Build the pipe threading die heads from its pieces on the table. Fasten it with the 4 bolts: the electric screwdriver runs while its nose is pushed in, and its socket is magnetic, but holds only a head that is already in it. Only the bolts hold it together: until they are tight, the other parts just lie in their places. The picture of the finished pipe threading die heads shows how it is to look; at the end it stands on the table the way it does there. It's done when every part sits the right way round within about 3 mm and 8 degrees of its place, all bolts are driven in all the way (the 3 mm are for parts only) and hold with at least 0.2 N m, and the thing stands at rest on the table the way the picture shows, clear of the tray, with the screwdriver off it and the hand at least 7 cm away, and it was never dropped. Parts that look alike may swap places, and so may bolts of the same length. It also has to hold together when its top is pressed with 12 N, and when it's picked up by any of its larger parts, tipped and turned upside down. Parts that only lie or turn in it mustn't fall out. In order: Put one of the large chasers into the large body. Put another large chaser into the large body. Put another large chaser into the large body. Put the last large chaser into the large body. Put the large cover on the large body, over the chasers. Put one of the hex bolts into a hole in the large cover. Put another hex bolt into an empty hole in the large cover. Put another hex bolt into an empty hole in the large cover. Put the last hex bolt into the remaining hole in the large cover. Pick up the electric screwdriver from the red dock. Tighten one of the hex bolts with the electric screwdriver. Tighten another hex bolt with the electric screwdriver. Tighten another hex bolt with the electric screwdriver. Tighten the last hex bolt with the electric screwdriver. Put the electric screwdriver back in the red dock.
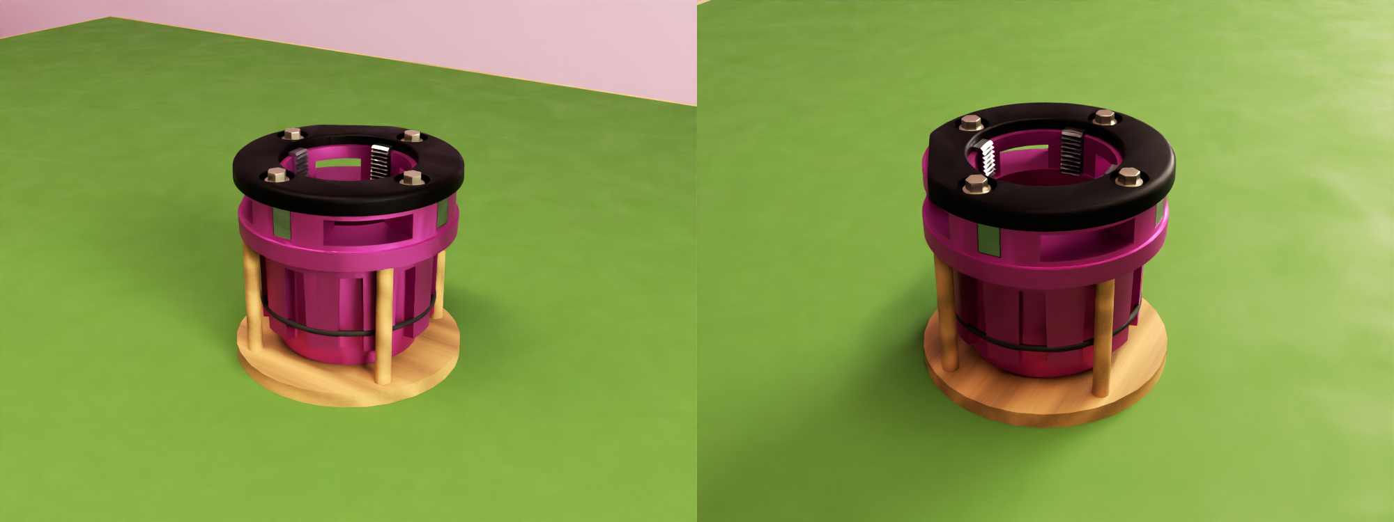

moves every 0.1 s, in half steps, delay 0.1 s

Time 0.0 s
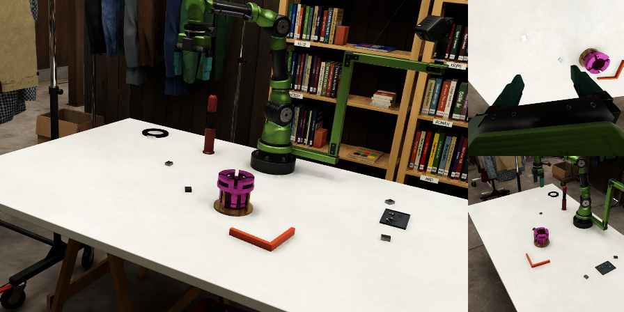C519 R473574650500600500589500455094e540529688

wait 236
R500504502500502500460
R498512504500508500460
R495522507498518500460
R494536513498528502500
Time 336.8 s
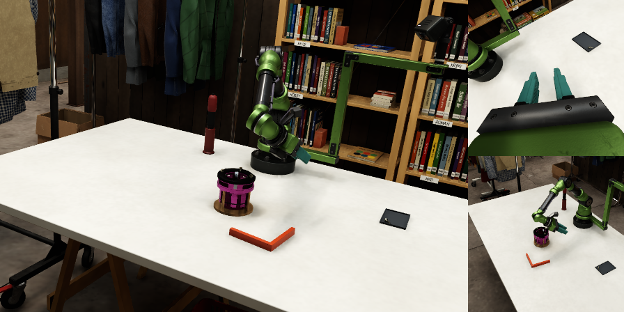C519 R566618602561558553566500425032e534551642

R593522497475440519500
R592528493474442515500
R592532491470444512500
R592536489469444510500
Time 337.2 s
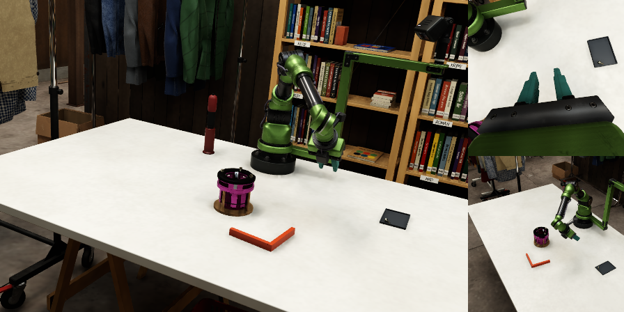C519 R589624601521578559594500466032e554554637

R592538487469444506500
R593540485469444502500
R590544487470444500500
R589548485470448496500
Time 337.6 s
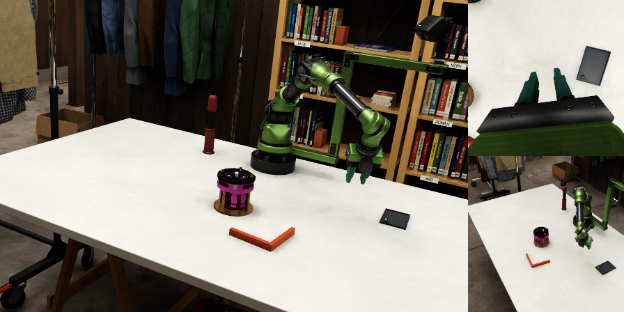C519 R606631598499589546600500504032e566557635

R587548483472450495500
R576546485477456493500
R564544488481464492500
R547538492485474492500
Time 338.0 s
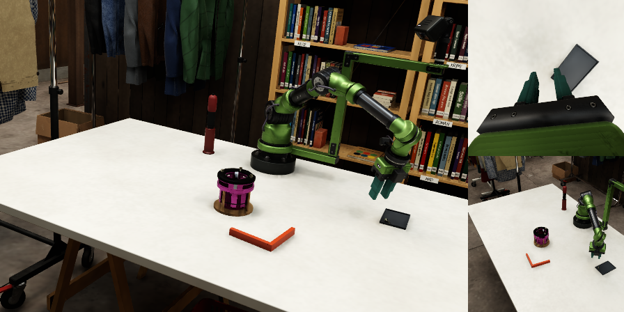C519 R624642595489596526592500539032e579564635

R533530494491482495500
R519522496494490497500
R506514499
R500506500
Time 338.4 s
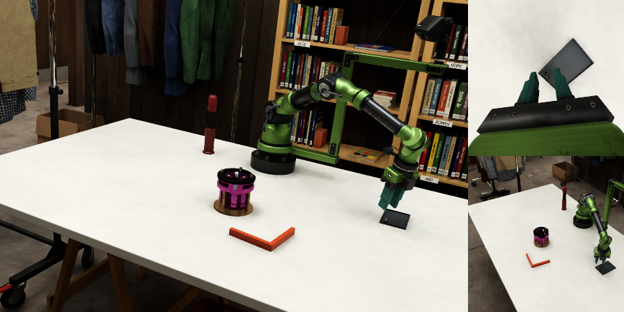C519 R631648594489598518587500550032e583567635

hold
hold
hold
R500500500
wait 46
R500500500500498500479
R500504500502498500500
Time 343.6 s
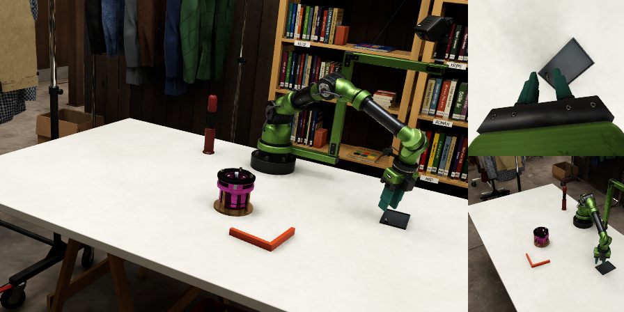C519 R631648594490598518587500550032e583567635

R500508502504500500500
R498512504506502503500
R496518503507500505500
R495524505507500505500
